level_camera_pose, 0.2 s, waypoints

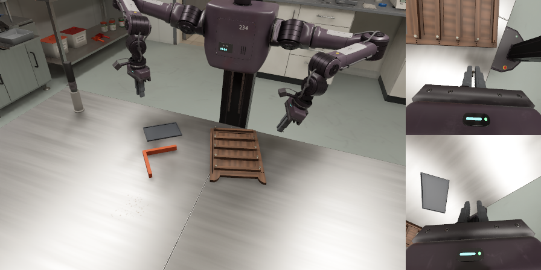R -243 609 1091, -1 100 0, -65 -1 76, 16. L 331 636 907, -34 93 10, 9 -8 99, 6. Base. Camera 1490, 3 60 80, 100 -4 0
R439652523499600500435499576016 L583659477466593510509492599006 B500500500

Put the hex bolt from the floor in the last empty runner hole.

R439652523500600500434500575016 L582661483430568521521492597000
